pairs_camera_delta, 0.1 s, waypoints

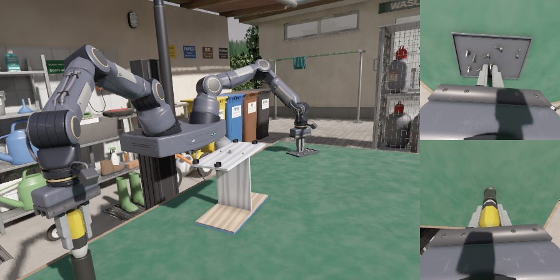R -270 197 554, 7 97 23, -49 24 -84, 33. L 491 51 1486, 6 96 26, -91 16 -39, 10. Base. Camera 436, -7 -97 -23

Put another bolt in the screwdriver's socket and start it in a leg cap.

R: position x=+0 y=-1 z=-1 rotation rx=-0.1 ry=-0.1 rz=+0.4 grip=-33 | L: position x=+0 y=+1 z=+1 rotation rx=+0.2 ry=+0.7 rz=+0.0 grip=-9 | base forward=+0 left=+1 turn_left=+0.0
